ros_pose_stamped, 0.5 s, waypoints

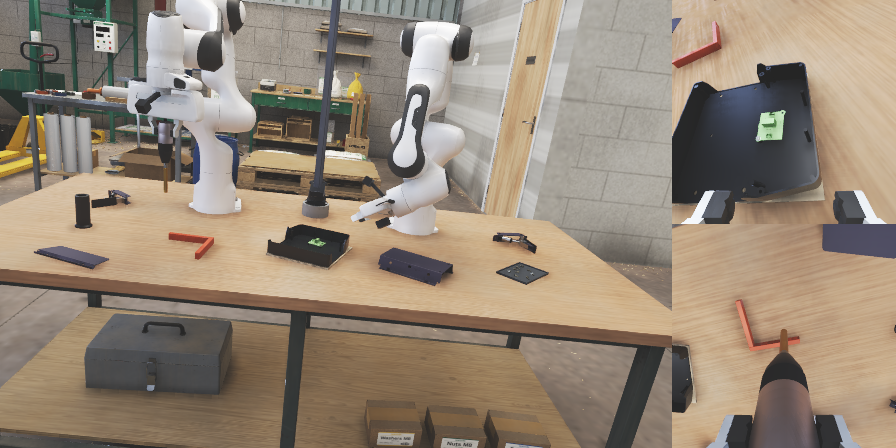R 499 -390 329, 0 0 -100, -24 -97 0, 37. L 353 143 108, -16 -83 -53, -90 34 -27, 60. Camera 1781 46 527, -95 2 -30, -1 99 10
right_pose: {position: {x: 0.4993, y: -0.3899, z: 0.3294}, orientation: {x: 0.993, y: -0.119, z: 0.001, w: 0.001}}
right_gripper: {position: 0.0371}
left_pose: {position: {x: 0.3530, y: 0.1427, z: 0.1077}, orientation: {x: 0.441, y: -0.755, z: 0.365, w: 0.319}}
left_gripper: {position: 0.0599}

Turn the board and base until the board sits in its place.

right_pose: {position: {x: 0.4991, y: -0.3889, z: 0.3311}, orientation: {x: 0.993, y: -0.119, z: 0.003, w: 0.002}}
right_gripper: {position: 0.0271}
left_pose: {position: {x: 0.3734, y: 0.1030, z: 0.1177}, orientation: {x: 0.259, y: -0.909, z: 0.292, w: 0.149}}
